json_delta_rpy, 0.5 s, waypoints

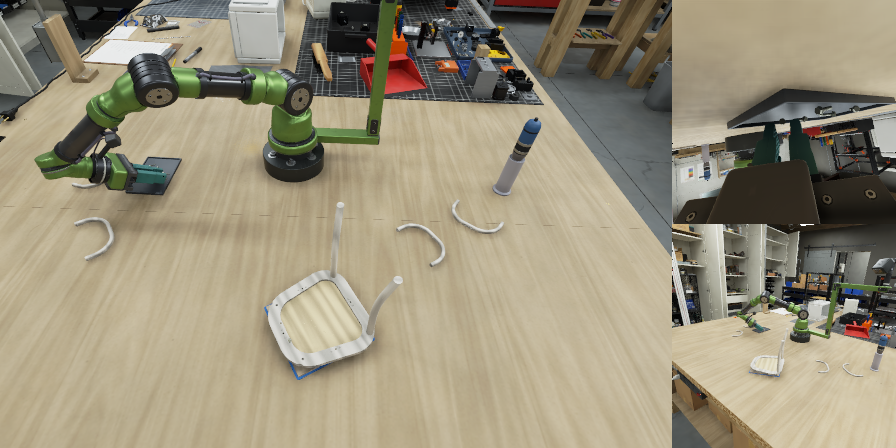R 103 -343 24, -53 64 -56, -77 -64 0, 15. Camera 835 110 656, -68 1 -73, -2 100 3

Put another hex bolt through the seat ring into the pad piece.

{"arm": {"position": {"x": 0.0, "y": 0.0, "z": -2.0}, "rotation": {"roll": -0.2, "pitch": -0.3, "yaw": 0.0}, "grip": 0.00}}
